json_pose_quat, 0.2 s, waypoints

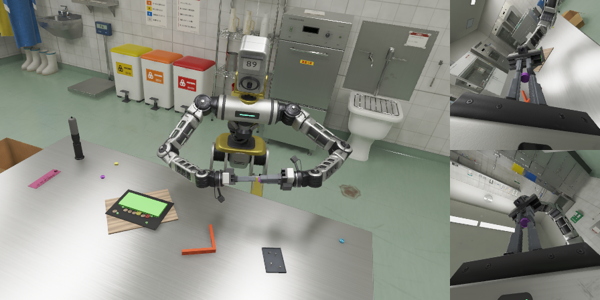R 459 35 221, 0 99 14, -77 9 -63, 12. L 459 77 224, 0 -99 -14, -45 13 -88, 17. Base. Camera 1471 -89 986, -85 0 -53, -6 99 9
{"right": {"position": [0.459, 0.035, 0.221], "rotation": [0.685, -0.592, 0.280, 0.320], "gripper": 0.012}, "left": {"position": [0.459, 0.077, 0.224], "rotation": [0.151, 0.175, -0.735, 0.637], "gripper": 0.017}, "base": [0.000, 0.000, 0.000]}

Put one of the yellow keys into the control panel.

{"right": {"position": [0.459, 0.045, 0.222], "rotation": [0.682, -0.596, 0.281, 0.318]}, "left": {"position": [0.459, 0.078, 0.224], "rotation": [0.150, 0.174, -0.737, 0.636], "gripper": 0.009}}
